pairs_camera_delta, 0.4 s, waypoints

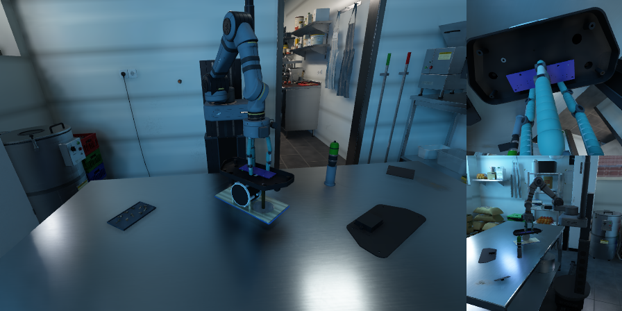R 97 50 893, 6 93 36, -97 -3 23, 66. Base. Camera 512, -5 -93 -37

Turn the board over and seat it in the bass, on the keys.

position x=-1 y=+0 z=+0 grip=+15
